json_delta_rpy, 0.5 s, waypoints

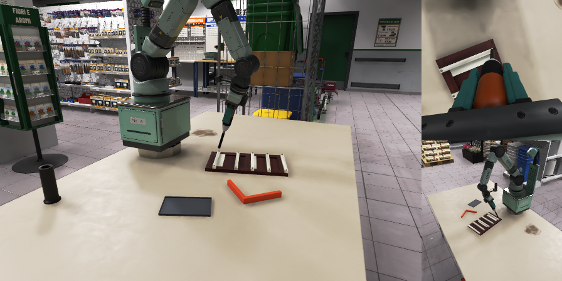R 321 27 188, -37 19 -91, -7 97 24, 36. Camera 700 -980 450, -39 86 -32, 91 41 0

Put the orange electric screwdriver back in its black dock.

{"arm": {"position": {"x": -5.3, "y": -51.4, "z": 35.6}, "rotation": {"roll": -0.4, "pitch": -0.6, "yaw": -1.0}, "grip": 0.02}}
